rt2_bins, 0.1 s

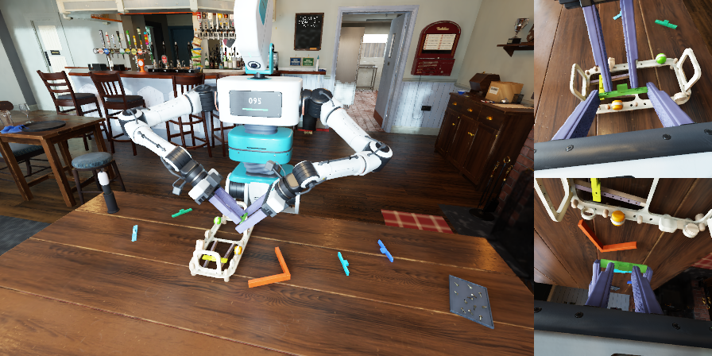R 452 14 166, 0 70 -71, -100 -1 0, 31. L 451 34 153, 0 -71 -70, -100 0 0, 85. Base. Camera 1105 233 644, -88 -17 -45, -19 98 1

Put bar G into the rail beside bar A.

0 128 129 128 128 128 128 192 128 128 128 128 128 128 107 128 128 128
